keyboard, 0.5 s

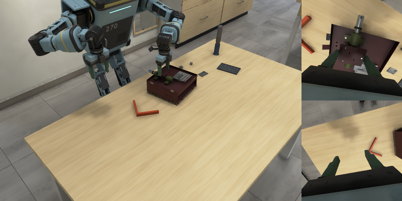R -263 722 1140, 0 100 0, 72 0 70, 77. L 76 858 1377, 0 100 1, 57 -1 82, 76. Base. Camera 1768, 0 62 78, 100 0 0

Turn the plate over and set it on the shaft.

L> f9 x10
